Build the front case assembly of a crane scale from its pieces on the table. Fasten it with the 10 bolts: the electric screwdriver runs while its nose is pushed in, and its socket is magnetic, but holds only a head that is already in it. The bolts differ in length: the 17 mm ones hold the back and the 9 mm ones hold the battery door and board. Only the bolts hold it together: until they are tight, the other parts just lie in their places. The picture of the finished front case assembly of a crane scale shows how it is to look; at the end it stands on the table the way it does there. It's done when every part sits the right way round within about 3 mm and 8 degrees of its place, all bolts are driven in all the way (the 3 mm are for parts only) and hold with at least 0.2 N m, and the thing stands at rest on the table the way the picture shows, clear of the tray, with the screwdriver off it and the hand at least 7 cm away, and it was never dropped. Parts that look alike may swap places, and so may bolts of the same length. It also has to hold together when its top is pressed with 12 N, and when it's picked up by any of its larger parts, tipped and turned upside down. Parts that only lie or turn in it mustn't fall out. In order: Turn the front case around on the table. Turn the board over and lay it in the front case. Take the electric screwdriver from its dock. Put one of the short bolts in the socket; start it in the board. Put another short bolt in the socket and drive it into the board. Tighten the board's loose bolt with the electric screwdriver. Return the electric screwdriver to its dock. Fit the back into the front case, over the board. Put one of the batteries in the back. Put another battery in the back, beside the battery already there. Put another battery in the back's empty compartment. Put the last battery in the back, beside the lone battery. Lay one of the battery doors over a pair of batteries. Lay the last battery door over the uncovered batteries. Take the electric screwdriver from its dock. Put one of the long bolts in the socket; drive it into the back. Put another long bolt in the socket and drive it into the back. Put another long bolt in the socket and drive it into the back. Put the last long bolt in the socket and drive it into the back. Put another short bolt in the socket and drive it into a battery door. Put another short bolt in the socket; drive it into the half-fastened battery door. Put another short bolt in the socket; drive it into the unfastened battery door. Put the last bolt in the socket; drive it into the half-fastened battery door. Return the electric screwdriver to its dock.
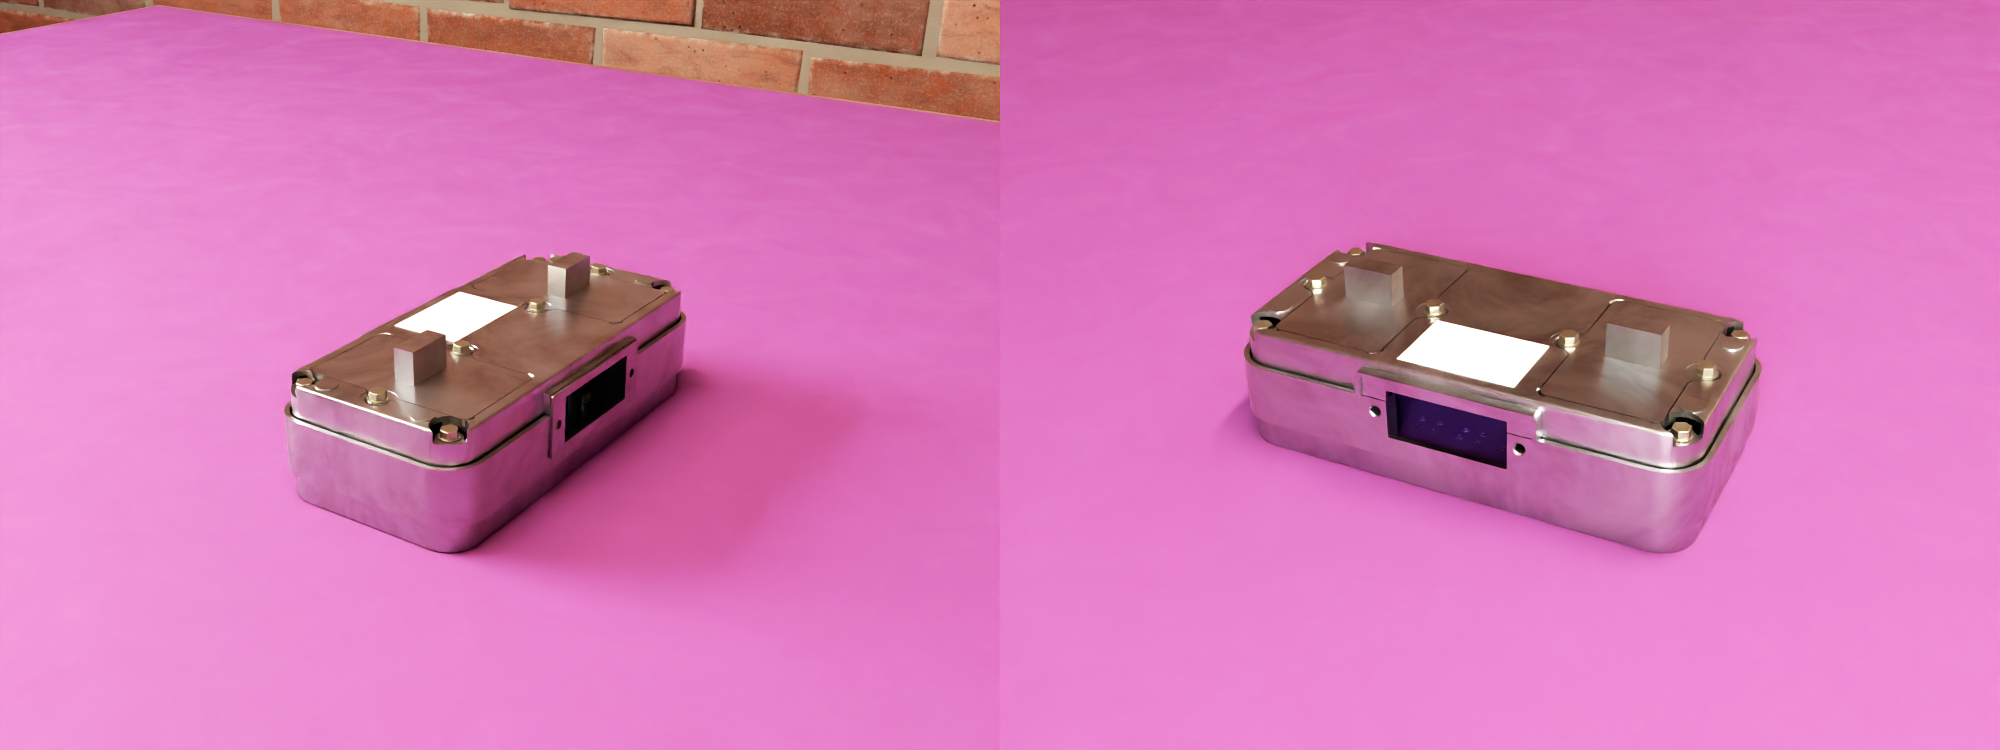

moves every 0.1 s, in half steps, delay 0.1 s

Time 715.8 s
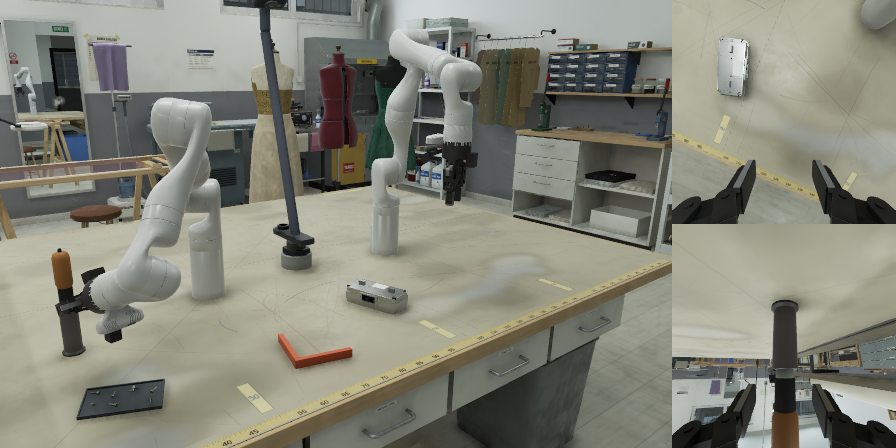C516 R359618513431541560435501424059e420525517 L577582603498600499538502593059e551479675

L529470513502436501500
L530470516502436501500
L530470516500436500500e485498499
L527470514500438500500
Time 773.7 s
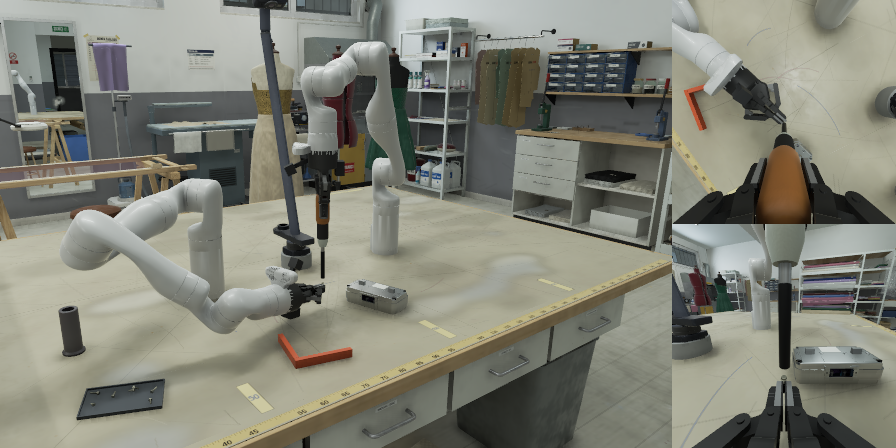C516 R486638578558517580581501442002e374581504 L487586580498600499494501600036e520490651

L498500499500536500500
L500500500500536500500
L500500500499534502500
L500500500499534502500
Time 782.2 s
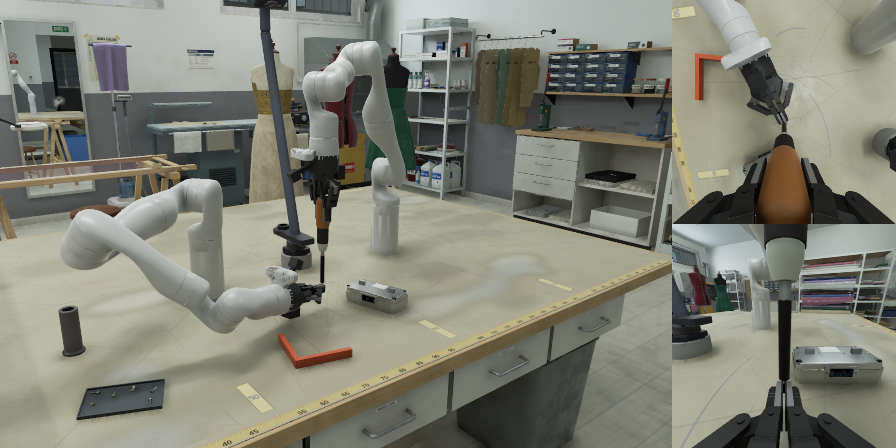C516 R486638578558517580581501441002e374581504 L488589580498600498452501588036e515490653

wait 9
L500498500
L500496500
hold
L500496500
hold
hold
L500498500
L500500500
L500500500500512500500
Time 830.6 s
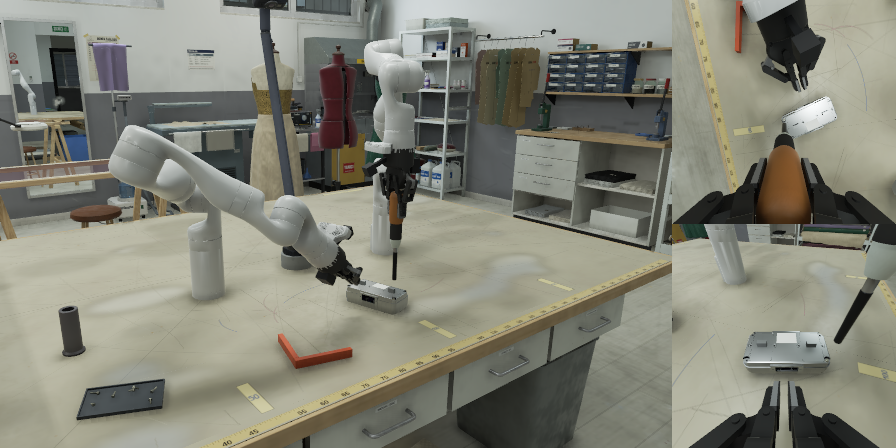C516 R503627563541571557580501440008e399530513 L534584571499600498454502589036e530489649

R414512435455500535500
R414512435455502535500
R412508434457508534500
R411506432464514531500 L500498500498500499500
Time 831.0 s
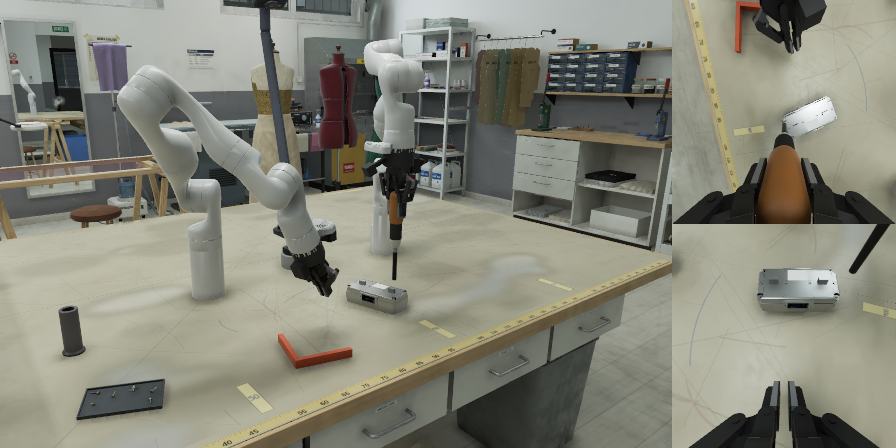C516 R484629550522593531579502439008e404504532 L534584571499600498454502589036e530489649

R413506433470522527500
R412508434475532526500
R414506435480538521500
R416506436484544519500
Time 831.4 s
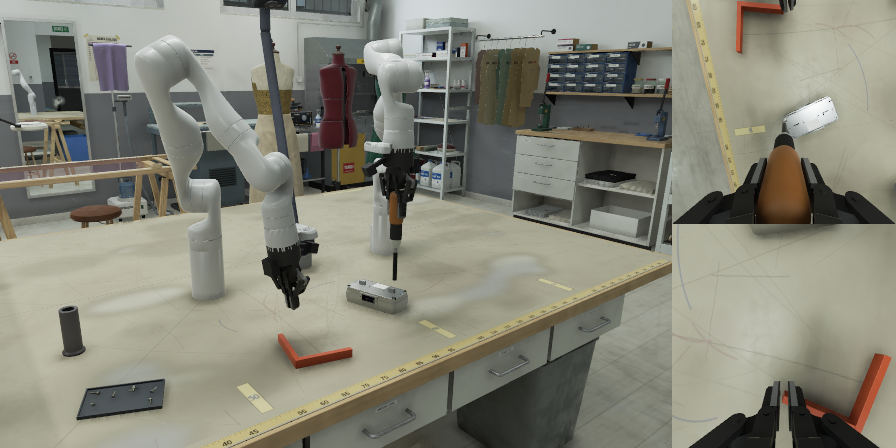C516 R465630535506599509565502424008e407493546 L534584571500600497454502589036e530489650

R416508436490550515500
R416508436494556512500
R414508435496560512500
R417506439496562507500
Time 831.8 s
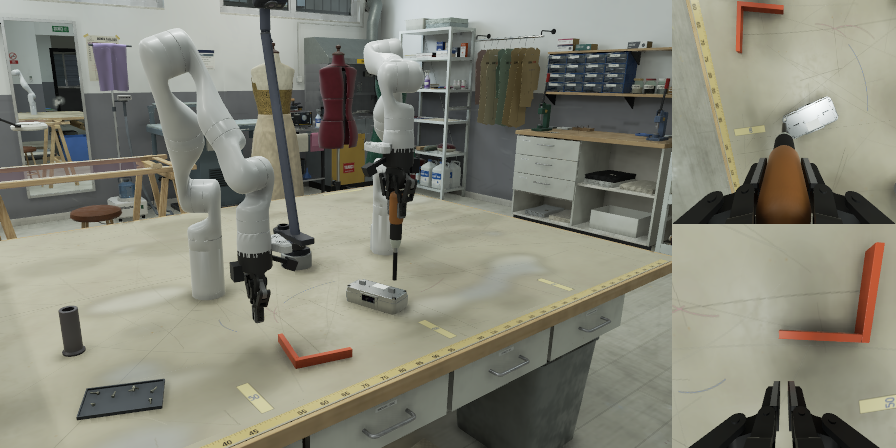C516 R449632523499600502537502407008e406491549 L534584571500600497454502589036e530489650

R416508441498566504500
R419508440499568502500
R420508441500568500500
R420508441500568500500
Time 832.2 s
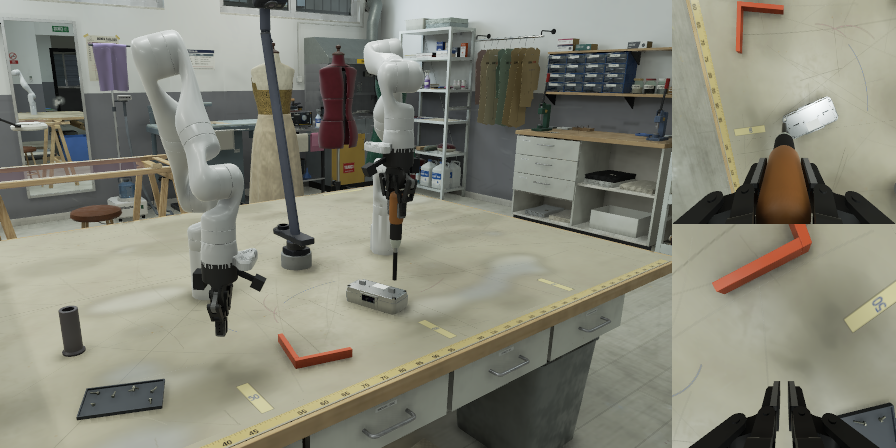C516 R429633509496600503482502402008e400493547 L534584571500600497454502589036e530489650

R420510441500568500500
R420508441499568502500
R419510443499568502500e472522476
R423508440500568500500
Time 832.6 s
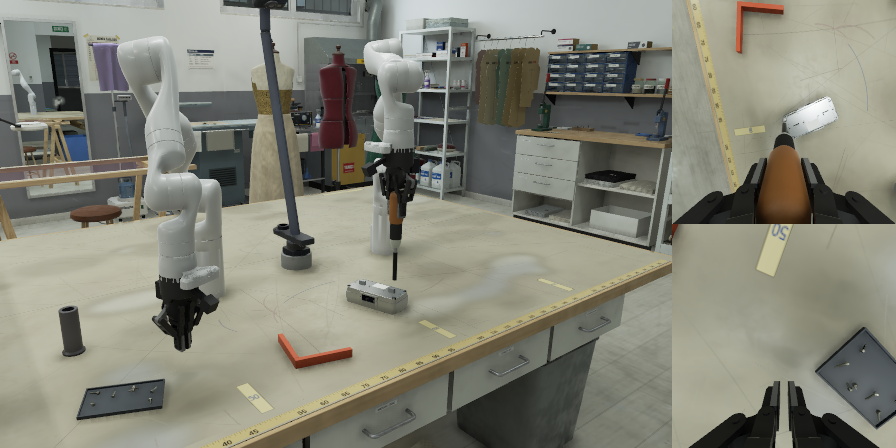C516 R411635497498600505436502423008e395497542 L534584571500600497454502589036e530489650

R420508441500568500500
R422506442500566500500
R428508447500560500500
R439512457499550502500
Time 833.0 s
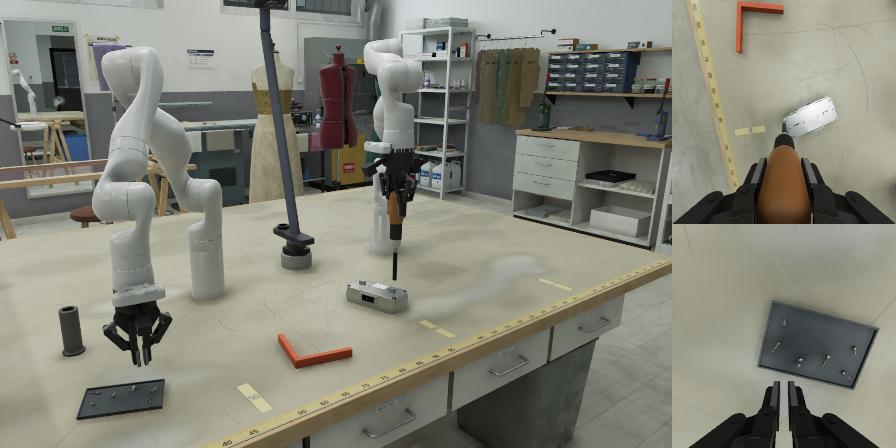C516 R394637485501600505407503464008e389502536 L534584571500600497454502589036e530489650

R463516472499532502500
R481516485500518500500
R492510494
hold
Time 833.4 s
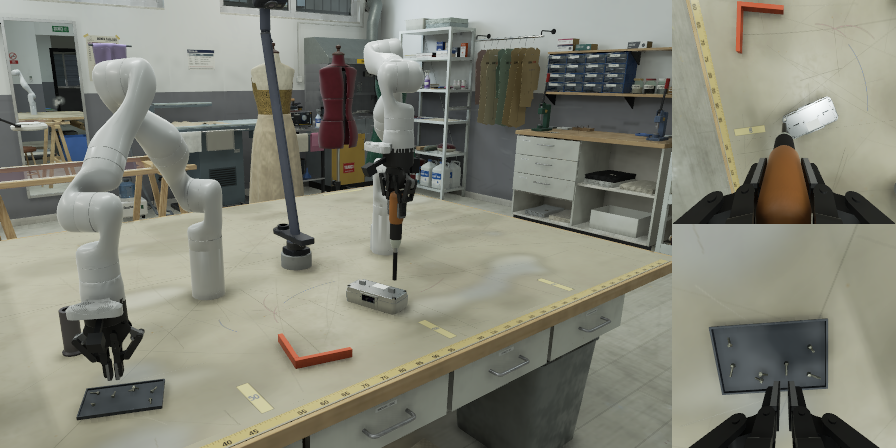C516 R387640480502600505401503485008e388506533 L534583571500600497454502589036e530489650

hold
hold
hold
R500500500
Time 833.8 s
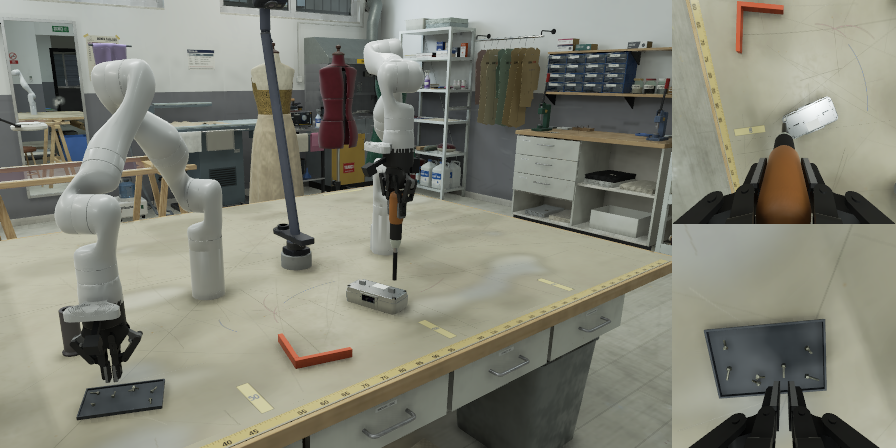C516 R387640480502600505401502485008e388506533 L534584571500600497454502589036e530489650

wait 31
R500504500
R500512500
R501518503
R502520501
R501514498499498502500
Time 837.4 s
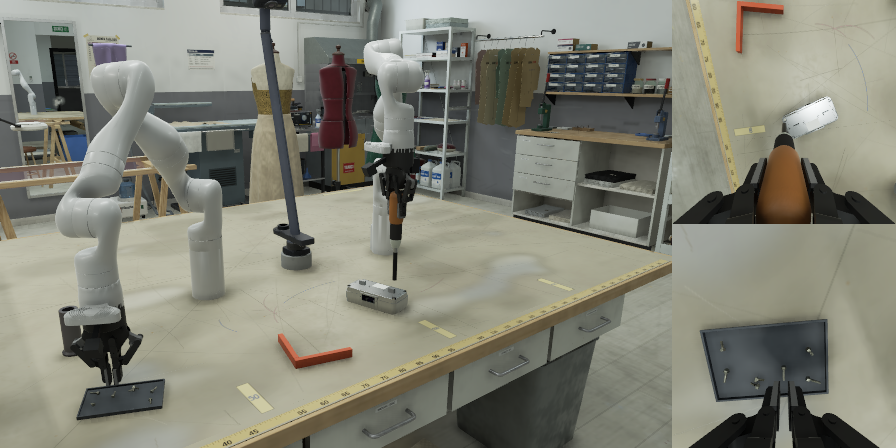C516 R387642480502600505401502485008e388507531 L534584571500600497454502589036e530489650

R500508500
hold
hold
hold
hold
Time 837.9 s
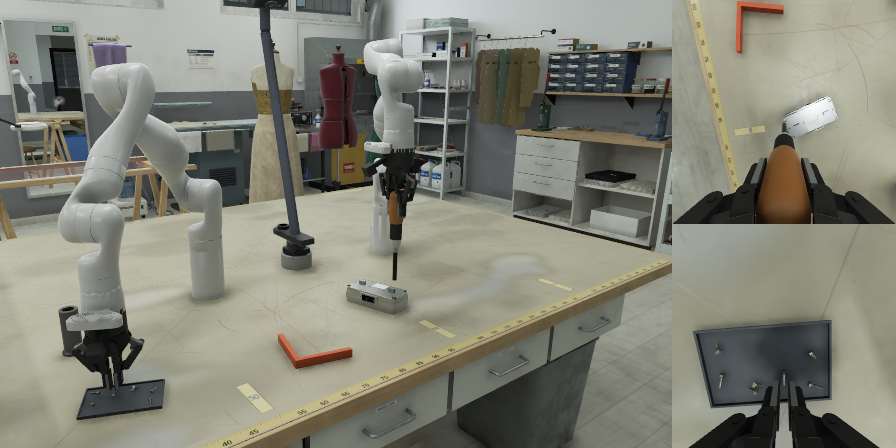C516 R387644480501600505401502484008e388508531 L534584571500600497454502589036e530489650

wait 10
R500502500
R500506500
R502510501
R502510501
R500510500
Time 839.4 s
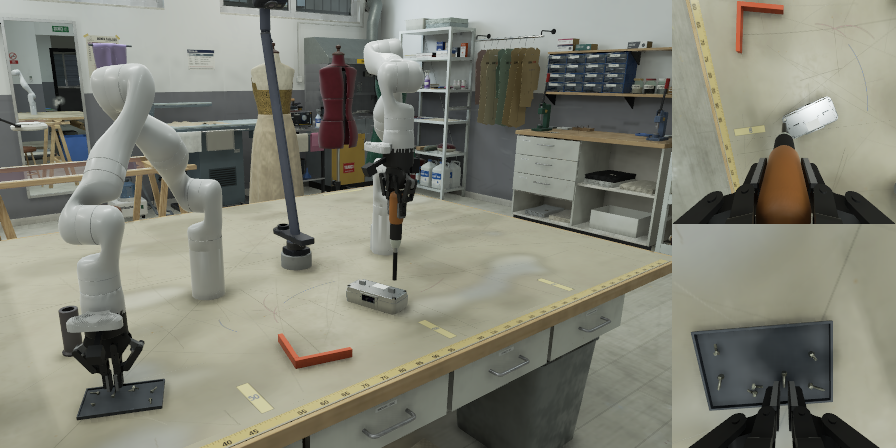C516 R387645480501600505401502484008e388508530 L534584571500600497454502589036e530489650

R500510500
R499510502
R500508500
hold
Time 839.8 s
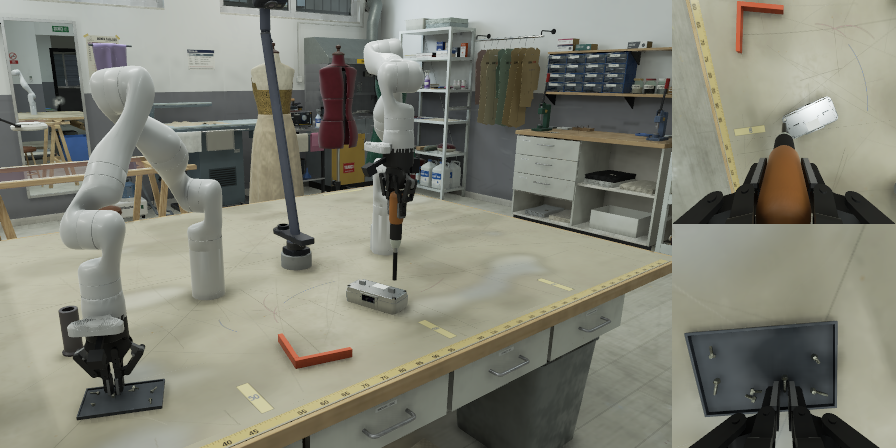C516 R387647480501600505401502484008e388509529 L534584571500600497454502589036e530489650

hold
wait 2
Re511502497
hold
hold
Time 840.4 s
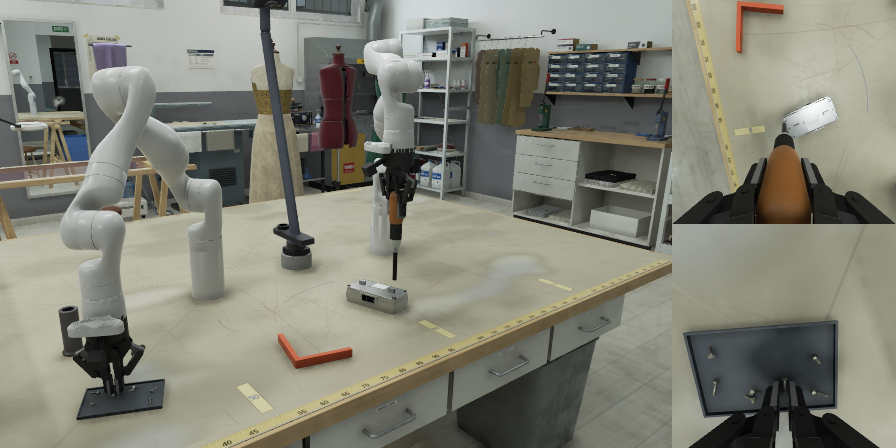C516 R387647480501600505401502484008e389509529 L534584571500600497454502589036e530489650

hold
hold
hold
R500504500500500500492
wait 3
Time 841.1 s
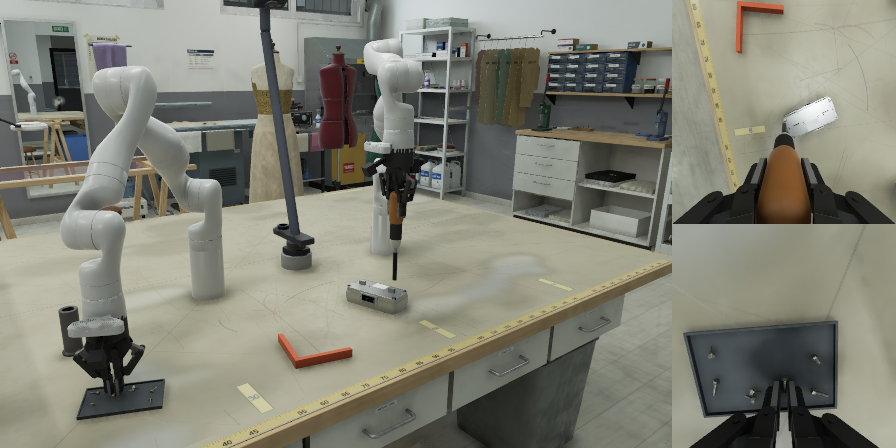C516 R387647480501600505401502484002e390509529 L534584571500600497454502589036e530489650

R500498500
hold
R498504499
hold
hold
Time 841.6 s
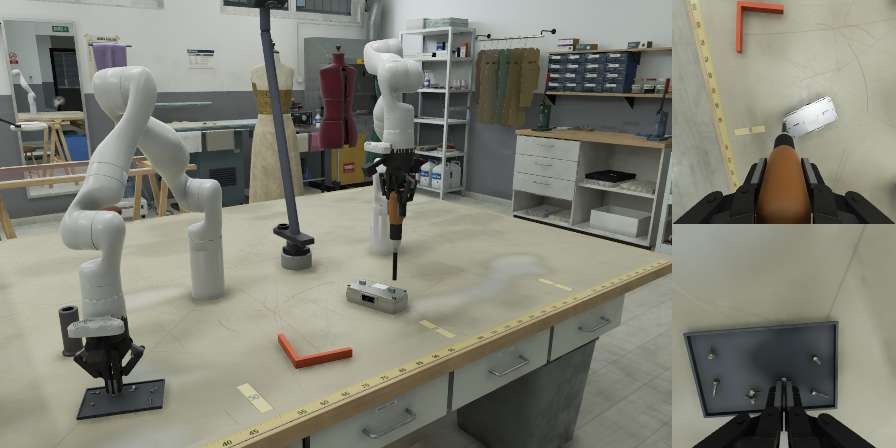C516 R387647480501600504401502484002e390509529 L534584571500600497454502589036e530489650

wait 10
R499500502
R499496502
R500486500
R501474498
R501470498
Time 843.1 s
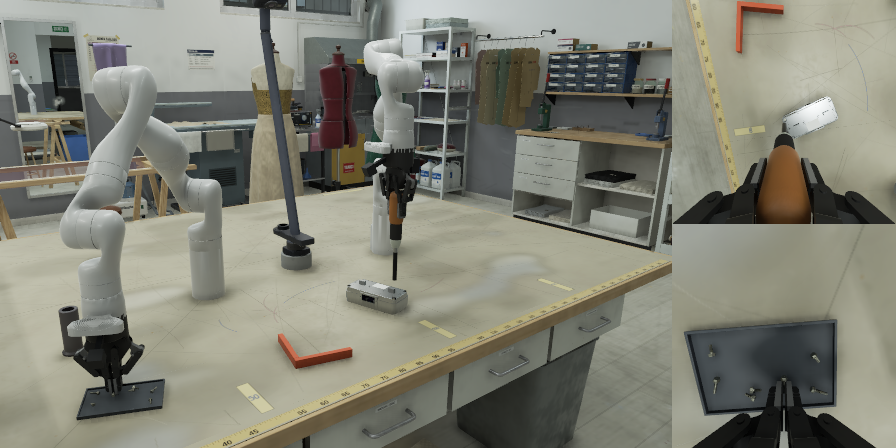C516 R387645480501600505401502484002e390508530 L534584571500600497454502589036e530489650

R500474500
R500484500
hold
hold
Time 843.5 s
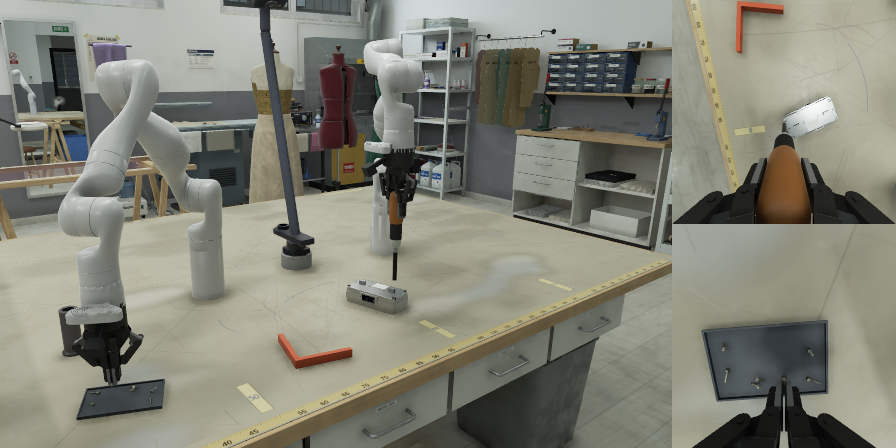C516 R387641480501600505401502484002e390506532 L534584571500600497454502589036e530489650

hold
Re512498499
hold
R500498500
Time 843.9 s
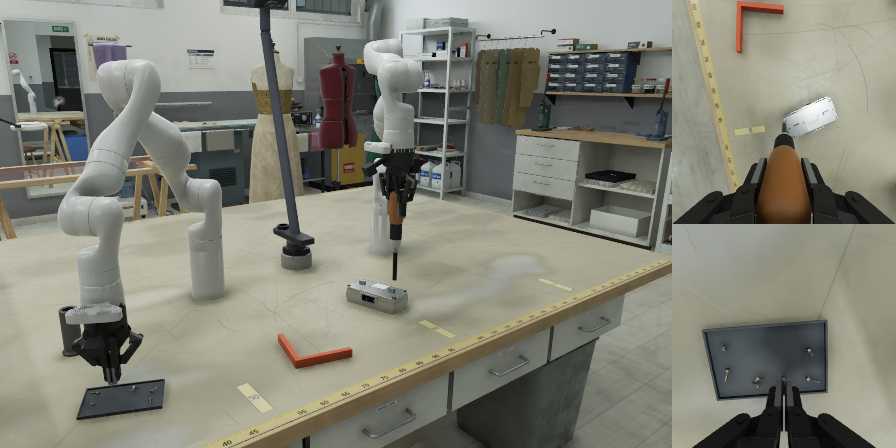C516 R387641480501600505401502484002e391506532 L534584571500600497454502589036e530489650

hold
hold
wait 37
R502494501
R504482502498498499500
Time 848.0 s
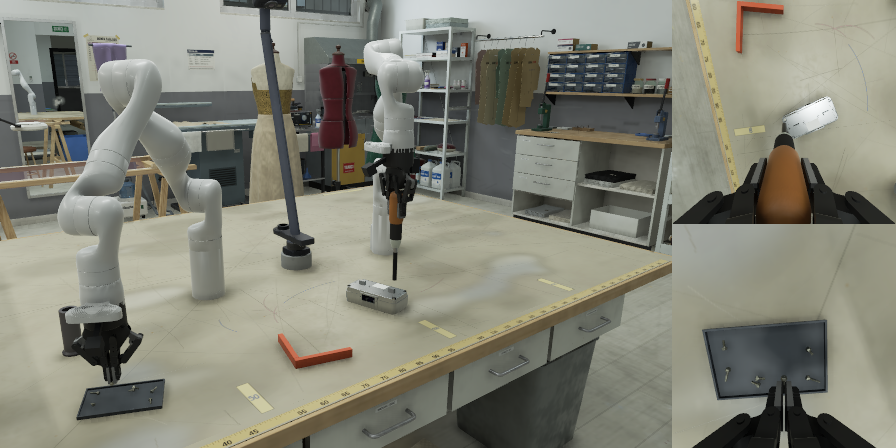C516 R387641480501600505401502484002e391506532 L534584571500600497454502589036e530489650

R518472505494492499500
R544476516488478498500
R569482527480466494500
R586484533475458492500
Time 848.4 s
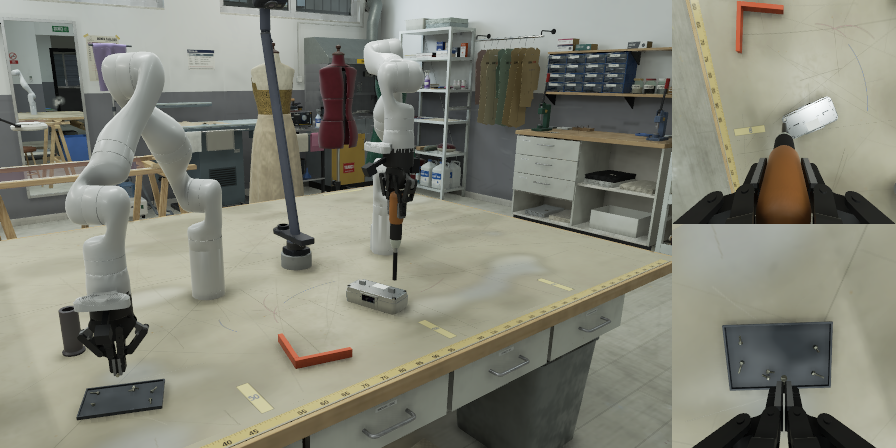C516 R394636482502600498404502473002e393499540 L534584571500600497454502589036e530489650

R592484536472454488500
R598484537474454484500
R595484538475454483500
R594484540477452479500
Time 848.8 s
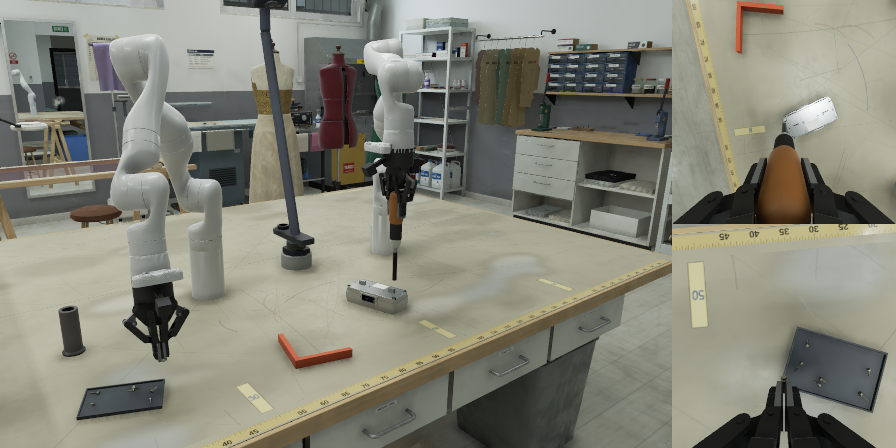C516 R411633489512598484416501446002e391493548 L534584571500600497454502589036e530489650

R592488548479452476500
R591490551480450474500
R590494558482450473500
R584496564486450470500
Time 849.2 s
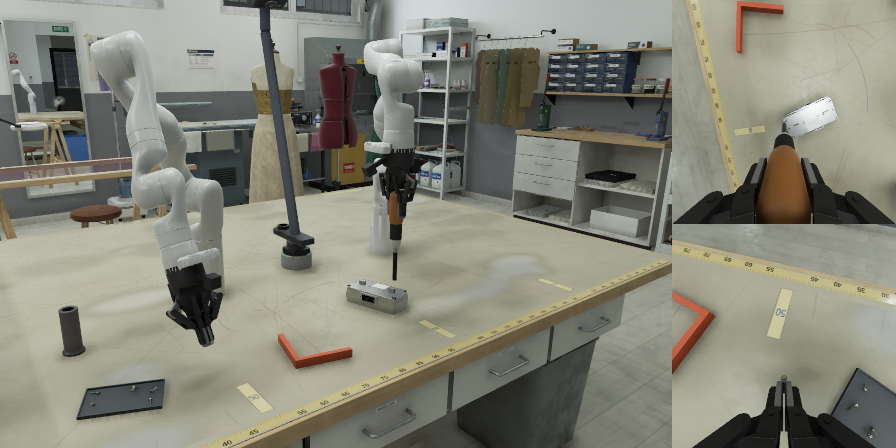C516 R431631498533591476441501419002e378493553 L534584571500600497454502589036e530489650

R580500571488448467500
R574500574491448466500
R570502577493450465500 L496498500
R563504582495450466500 L485496503
